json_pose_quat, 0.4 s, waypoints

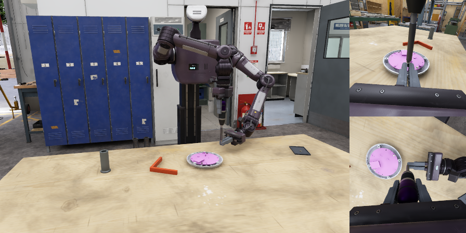R 490 21 1005, 0 0 -100, -50 86 0, 34. L 486 30 830, 42 -90 -15, -91 -42 1, 3. Base. Camera 1615 -442 1273, -95 18 -24, 19 98 -2
{"right": {"position": [0.490, 0.021, 1.005], "rotation": [0.000, -0.260, 0.966, -0.001], "gripper": 0.034}, "left": {"position": [0.486, 0.030, 0.830], "rotation": [0.351, 0.641, -0.407, 0.547], "gripper": 0.003}, "base": [0.000, 0.000, 0.000]}

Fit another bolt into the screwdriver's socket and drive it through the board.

{"right": {"position": [0.489, 0.021, 1.005], "rotation": [-0.001, -0.261, 0.965, 0.001], "gripper": 0.000}, "left": {"position": [0.486, 0.030, 0.832], "rotation": [0.349, 0.644, -0.409, 0.545], "gripper": 0.018}}
